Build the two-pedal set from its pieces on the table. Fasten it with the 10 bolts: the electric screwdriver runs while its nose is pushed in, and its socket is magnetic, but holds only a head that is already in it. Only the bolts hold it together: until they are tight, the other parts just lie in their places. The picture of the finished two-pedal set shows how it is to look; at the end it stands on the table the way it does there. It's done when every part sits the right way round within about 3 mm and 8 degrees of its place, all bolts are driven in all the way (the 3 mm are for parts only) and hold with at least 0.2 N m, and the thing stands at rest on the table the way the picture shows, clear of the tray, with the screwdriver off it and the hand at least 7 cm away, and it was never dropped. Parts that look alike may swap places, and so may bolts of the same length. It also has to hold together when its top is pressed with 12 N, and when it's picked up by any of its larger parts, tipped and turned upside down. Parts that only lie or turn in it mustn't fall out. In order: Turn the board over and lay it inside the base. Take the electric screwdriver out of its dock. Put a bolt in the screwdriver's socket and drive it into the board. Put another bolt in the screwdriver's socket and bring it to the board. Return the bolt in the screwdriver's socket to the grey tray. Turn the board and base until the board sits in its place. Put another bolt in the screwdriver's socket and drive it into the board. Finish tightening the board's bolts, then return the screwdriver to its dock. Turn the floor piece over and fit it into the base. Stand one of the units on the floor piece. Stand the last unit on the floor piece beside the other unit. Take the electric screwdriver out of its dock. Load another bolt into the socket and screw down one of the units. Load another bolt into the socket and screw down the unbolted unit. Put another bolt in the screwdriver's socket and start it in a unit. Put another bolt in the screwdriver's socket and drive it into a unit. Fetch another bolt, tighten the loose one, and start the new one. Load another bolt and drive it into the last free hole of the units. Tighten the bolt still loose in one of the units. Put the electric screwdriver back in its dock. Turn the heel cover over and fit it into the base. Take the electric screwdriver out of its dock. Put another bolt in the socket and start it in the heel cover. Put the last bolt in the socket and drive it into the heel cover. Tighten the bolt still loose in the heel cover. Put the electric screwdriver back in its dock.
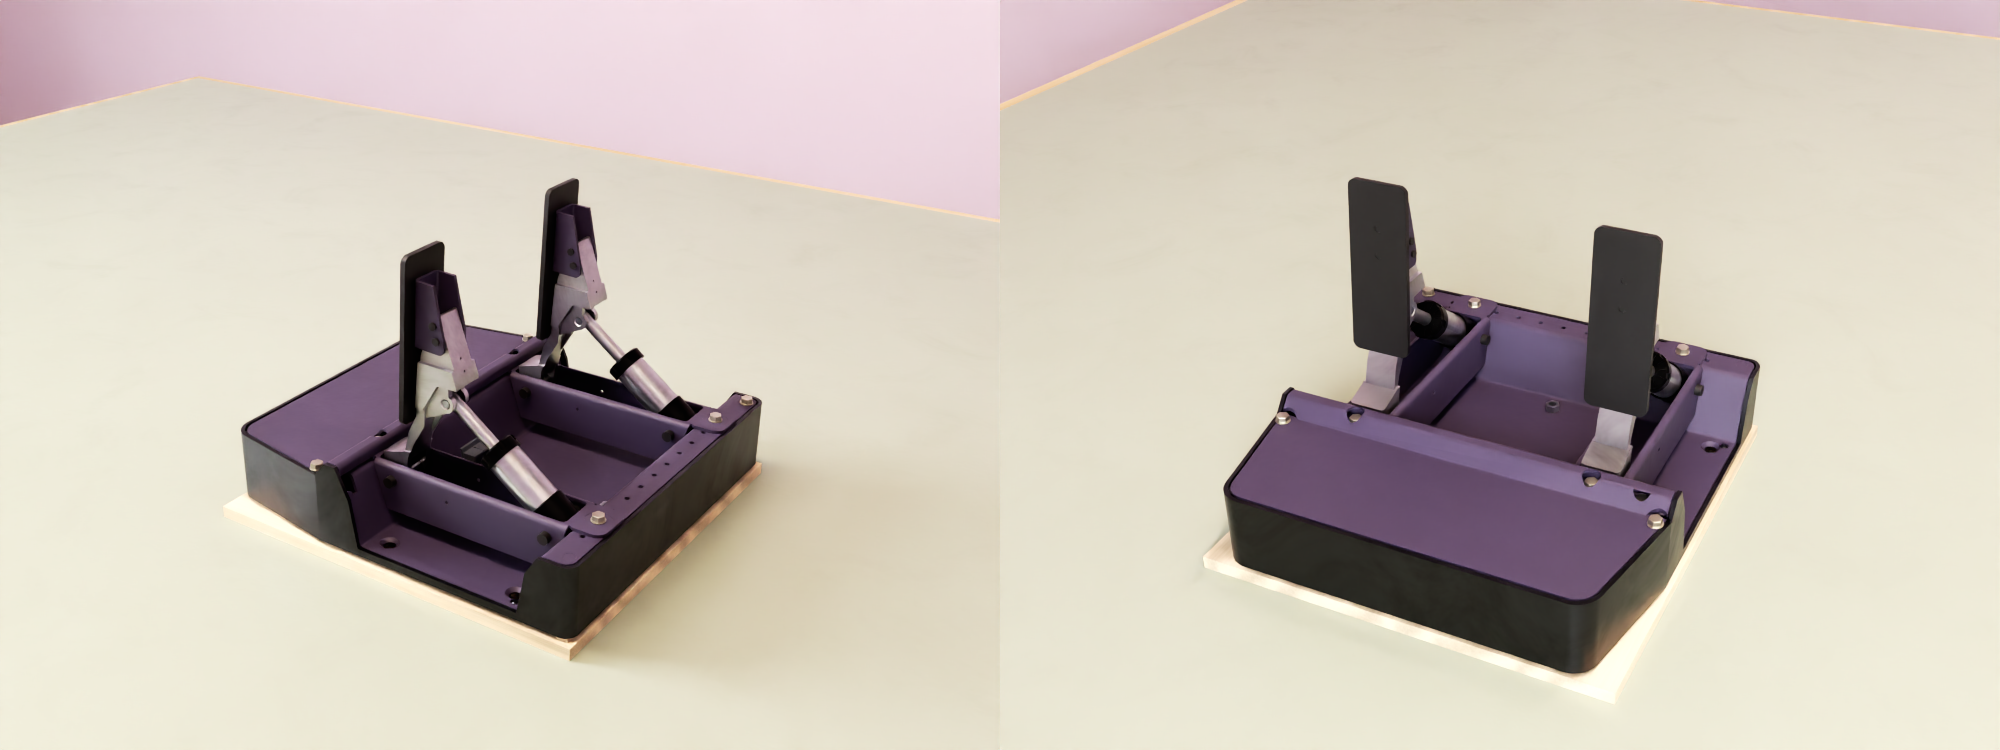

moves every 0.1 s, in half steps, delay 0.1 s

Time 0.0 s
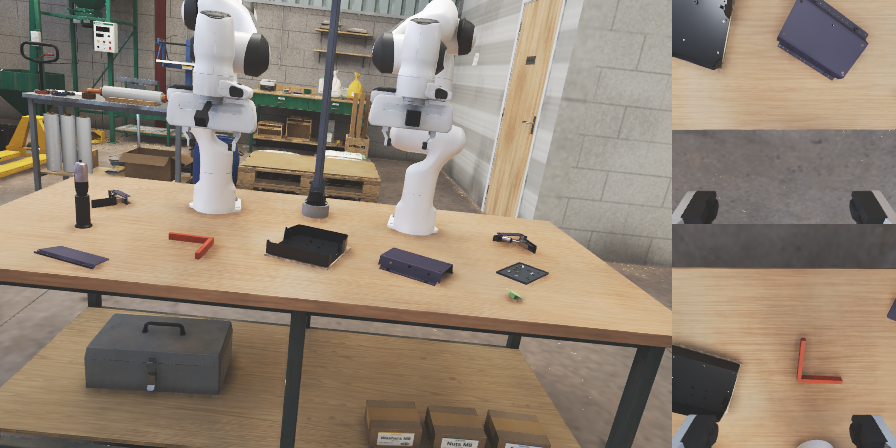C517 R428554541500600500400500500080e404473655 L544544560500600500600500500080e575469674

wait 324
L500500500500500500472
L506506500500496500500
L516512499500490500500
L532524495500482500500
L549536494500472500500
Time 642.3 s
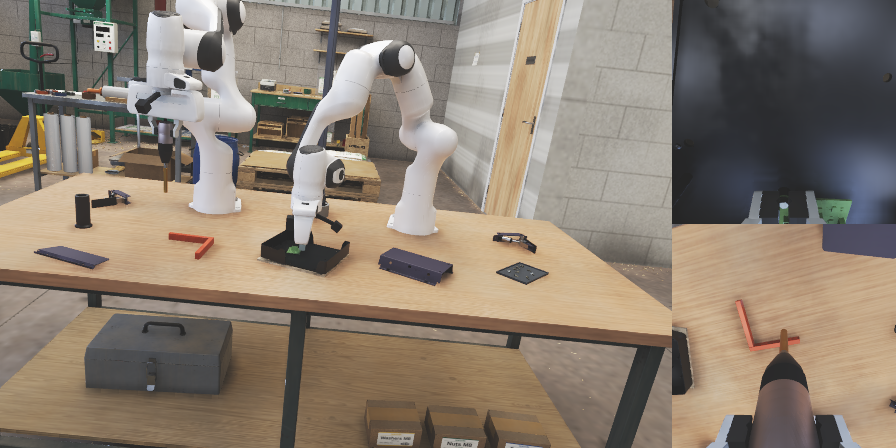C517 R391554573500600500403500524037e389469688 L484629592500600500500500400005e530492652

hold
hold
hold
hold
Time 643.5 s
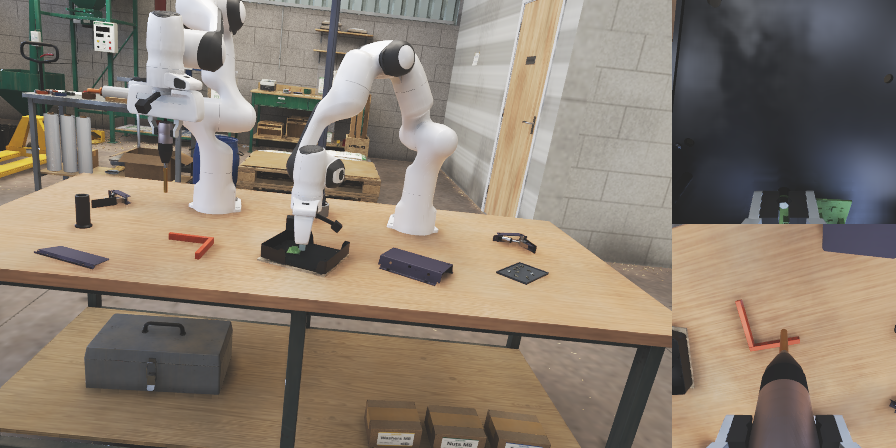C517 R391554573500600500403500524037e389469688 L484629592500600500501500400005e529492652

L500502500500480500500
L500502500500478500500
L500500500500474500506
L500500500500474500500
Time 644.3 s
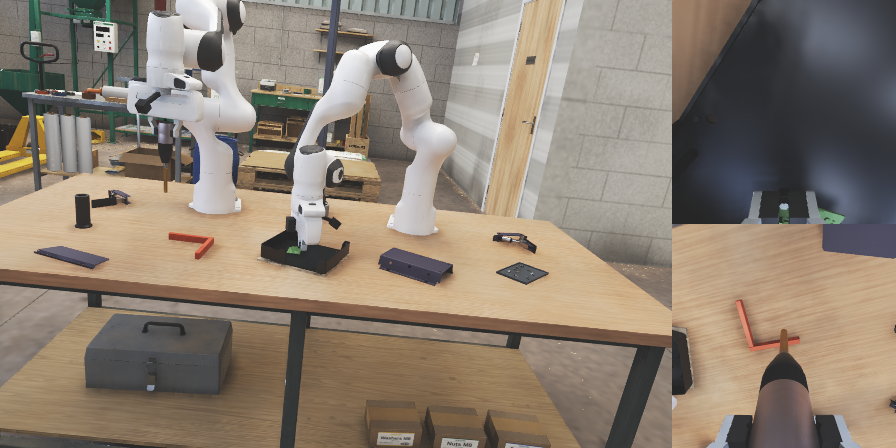C517 R391554573500600500403500524037e389469688 L484629592500600500535500406006e528493654

L500500500500474500500
L500500500500474500500
L500500500500474500500
L498500501499474498500
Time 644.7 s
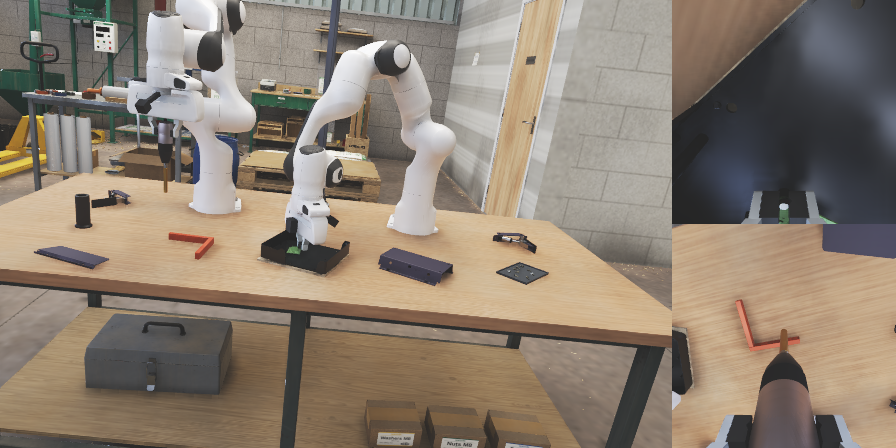C517 R391554573500600500403500524037e389469688 L484629592500600500553500415006e527493655

L498500501499474498500
L498500501500474500500
L498500501500474500500e491504511
L500500500500476500500
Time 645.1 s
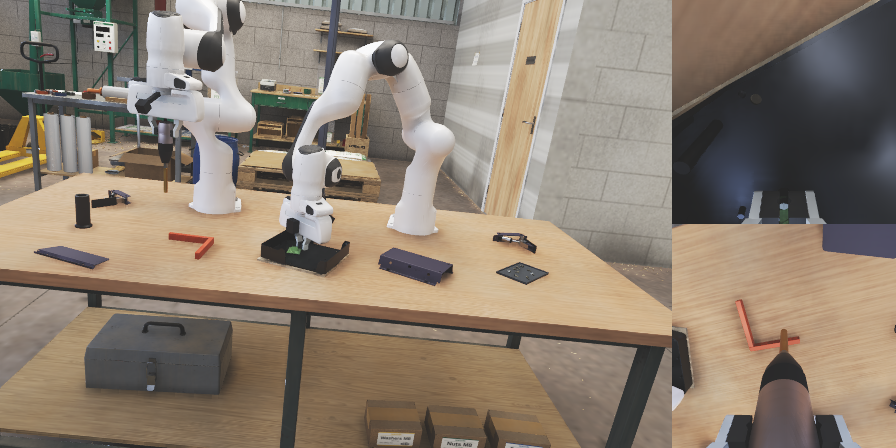C517 R391554573500600500403500524037e389469688 L484629593500600500569500427005e526493657

L499500503500478500500
L498500501500482500500
L498500501500488500500
L500500500
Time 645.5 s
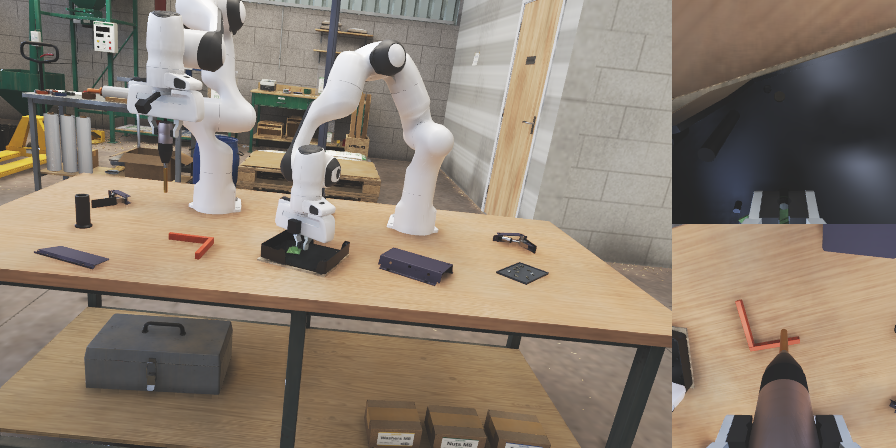C517 R391554573500600500403500524037e389469688 L484629593500600500580500440005e524494659

L501500502498498501500
hold
hold
hold
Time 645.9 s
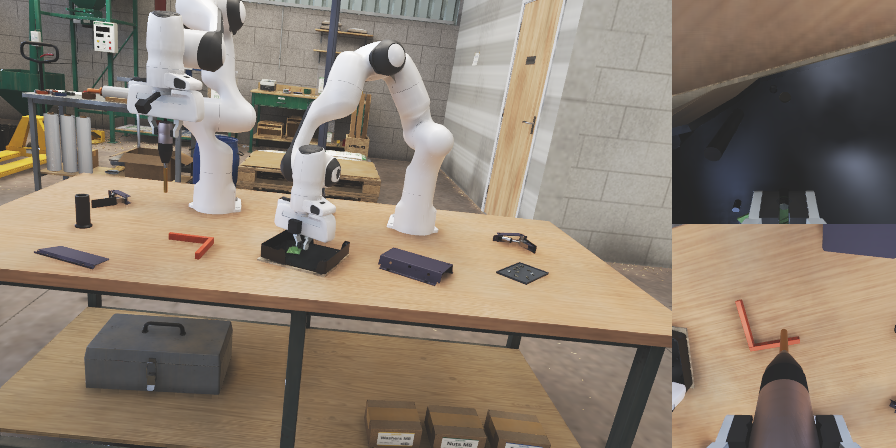C517 R391554573500600500403500524037e389469688 L484629593500600499582499442005e524494659

hold
hold
hold
hold
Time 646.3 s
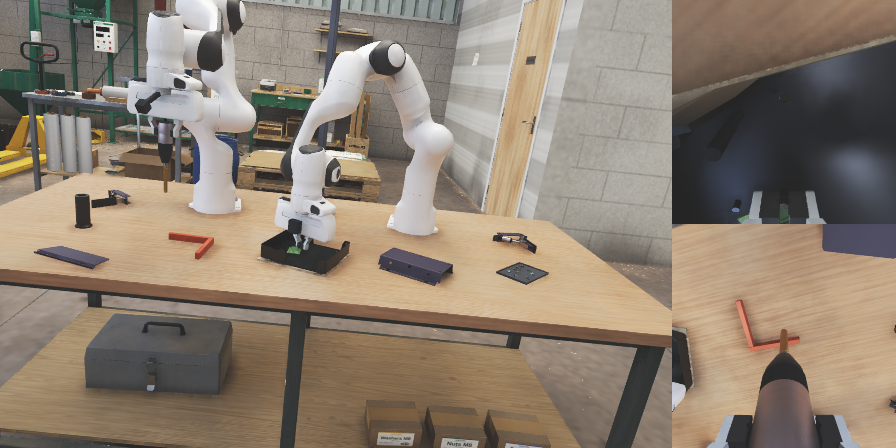C517 R391554573500600500403500524037e389469688 L484629593500600499582499442005e524494659

hold
hold
hold
hold
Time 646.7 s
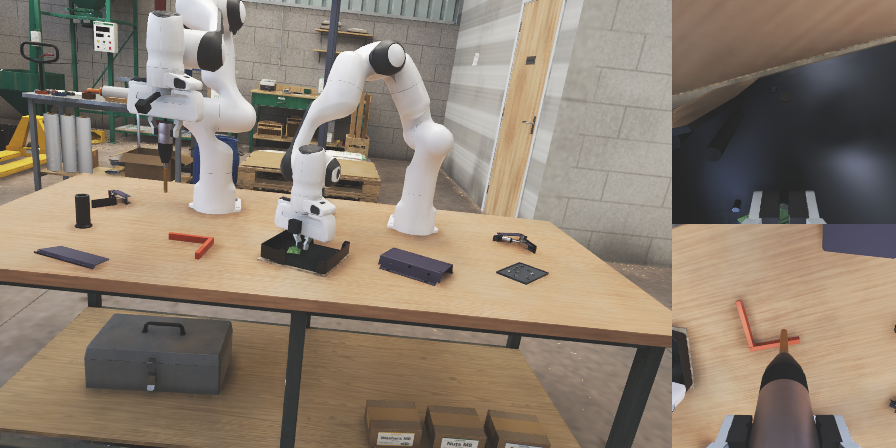C517 R391554573500600500403500524037e389469688 L484629593500600499582499442005e524494659

hold
hold
hold
hold
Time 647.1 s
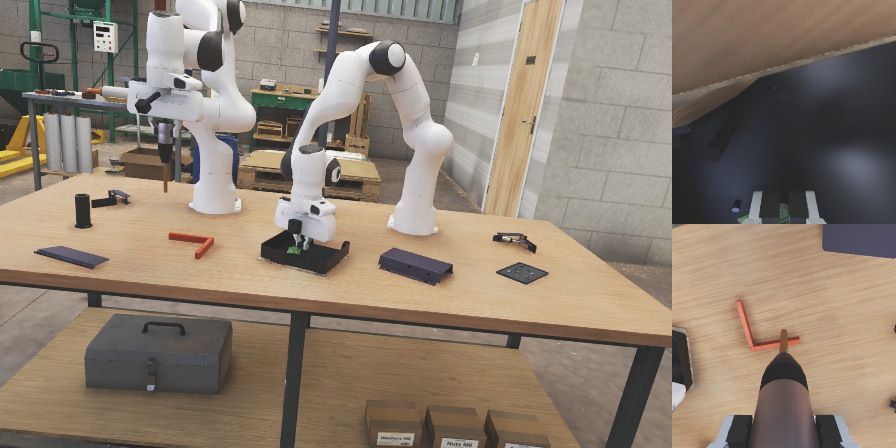C517 R391554573500600500403500524037e389469688 L484629593500600499582499442005e524494659

hold
hold
hold
hold
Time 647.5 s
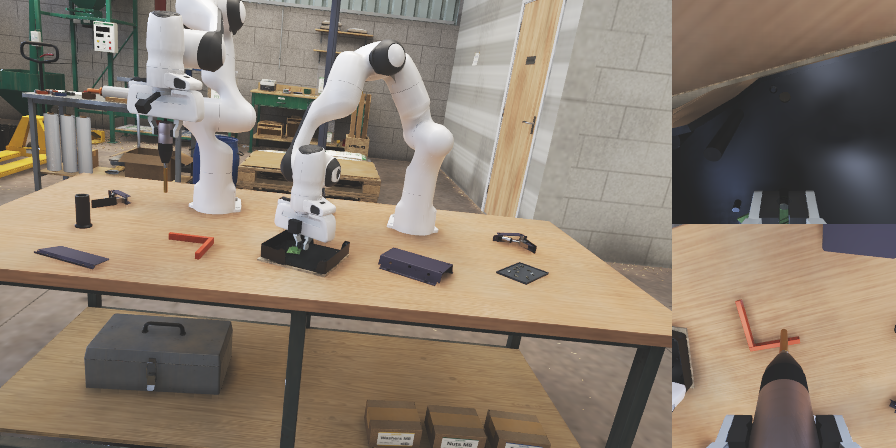C517 R391554573500600500403500524037e389469688 L484629593500600499582499442005e524494659

hold
hold
hold
hold
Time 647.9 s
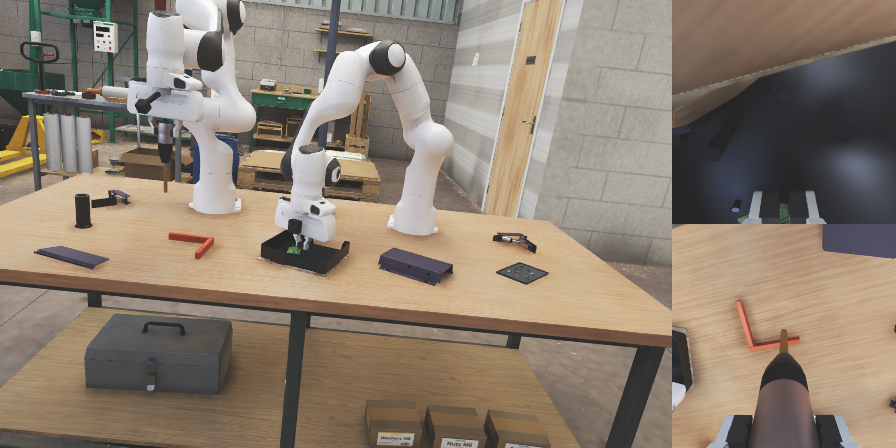C517 R391554573500600500403500524037e389469688 L484629593500600499582499442005e524494659

hold
hold
hold
hold
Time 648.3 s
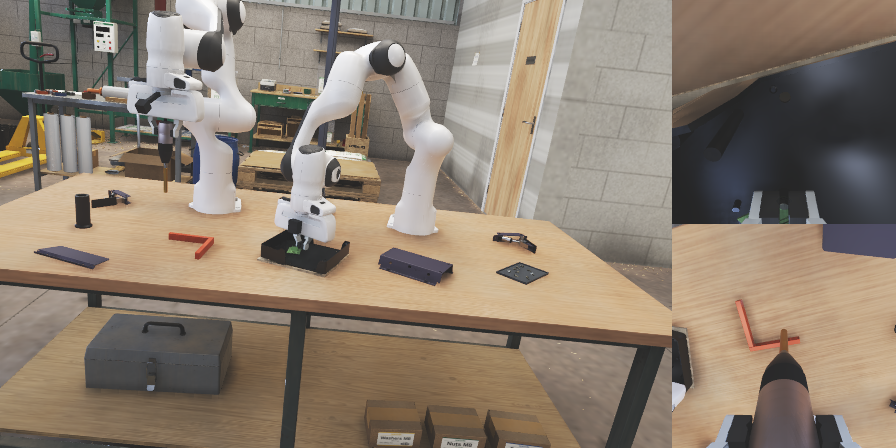C517 R391554573500600500403500524037e389469688 L484629593500600499582499442005e524494659

hold
hold
hold
hold
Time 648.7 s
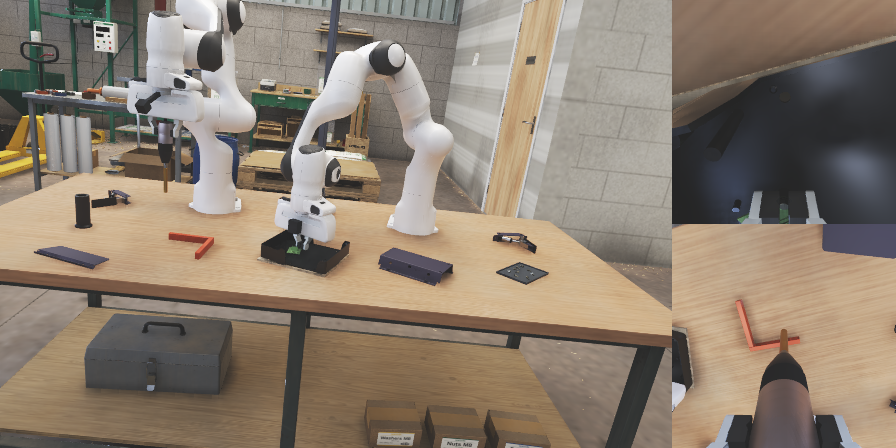C517 R391554573500600500403500524037e389469688 L484629593500600499582499442005e524494659

hold
hold
hold
hold
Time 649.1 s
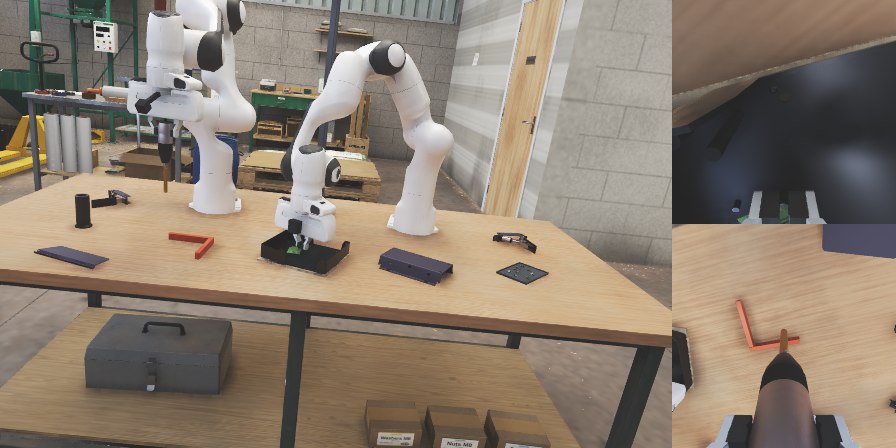C517 R391554573500600500403500524037e389469688 L484629593500600499582499442005e524494659

hold
hold
hold
hold
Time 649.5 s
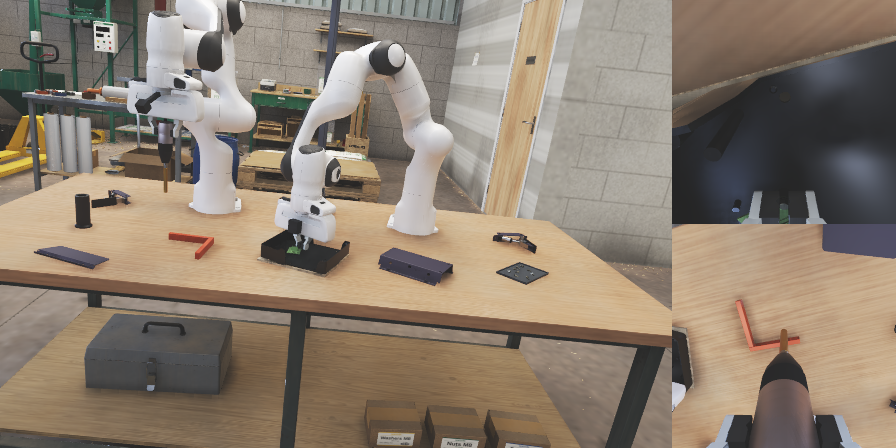C517 R391554573500600500403500524037e389469688 L484629593500600499582499442005e524494659

hold
hold
hold
hold
